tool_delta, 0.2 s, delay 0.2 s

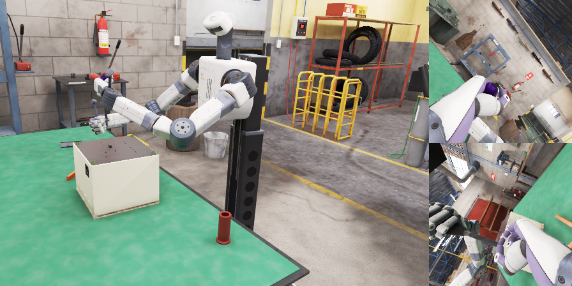R -456 425 1485, 80 -30 -52, -52 8 -85, 0, tips 18 39 106, 19 52 109, 7 43 68, -10 41 61, -21 40 55. L -448 256 1551, 23 -9 97, 97 11 -22, 0, tips 35 -63 103, 20 -37 69, 5 -36 69, -9 -32 65, -22 -30 62. Base. Camera 655, 2 32 95, 100 -5 0

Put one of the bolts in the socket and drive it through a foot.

R503499501510499502500t501502499i500498499m500500500r500500500l500500501 L500500501500499500500t498498499i502492490m500490488r499489487l499490484 B500500500
